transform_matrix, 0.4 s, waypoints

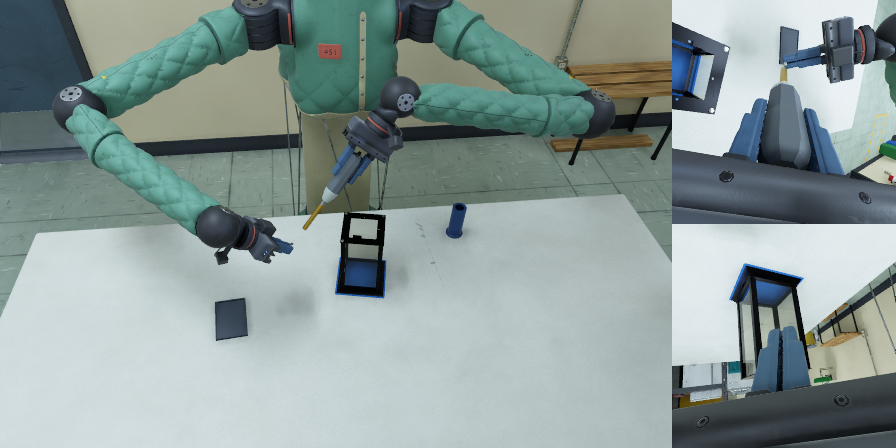R 700 -195 182, -30 63 -71, -89 -45 -3, 2. L 633 -49 344, 29 -60 -74, -10 -79 60, 32. Base. Camera 1534 -140 1114, -69 5 -72, 8 100 -1
right matrix: 0.343 -0.890 -0.300 0.700 -0.628 -0.455 0.632 -0.195 -0.699 -0.029 -0.715 0.182; gripper: 0.002
left matrix: 0.951 -0.104 0.290 0.633 0.098 -0.792 -0.603 -0.049 0.293 0.602 -0.743 0.344; gripper: 0.032
base: 0.000 0.000 0.000

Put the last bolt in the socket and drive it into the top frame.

right matrix: 0.301 -0.904 -0.303 0.694 -0.638 -0.427 0.641 -0.180 -0.709 0.001 -0.705 0.199; gripper: 0.000
left matrix: 0.951 -0.104 0.292 0.634 0.103 -0.782 -0.615 -0.054 0.292 0.614 -0.733 0.336; gripper: 0.018
